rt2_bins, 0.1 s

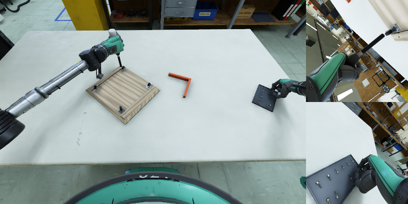R 519 -630 7, 4 -1 -100, 98 -21 4, 0, tips 18 41 106, 20 53 108, 7 45 63, -11 43 56, -22 42 51. L 728 196 187, 96 27 -6, -26 96 15, 0, tips 35 -63 103, 20 -37 69, 6 -36 69, -9 -31 65, -21 -30 62. Base. Head 0 52. Camera 112 0 562, 54 0 -84, 0 -100 0

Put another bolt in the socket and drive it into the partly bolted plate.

0 128 128 131 128 128 128 255 128 128 128 128 128 128 128 128 128 128 128 128 128 128 128 128 128 134 128 128 128 255 128 128 128 128 128 128 128 128 128 128 128 128 128 128 128 128 128 128 128 128
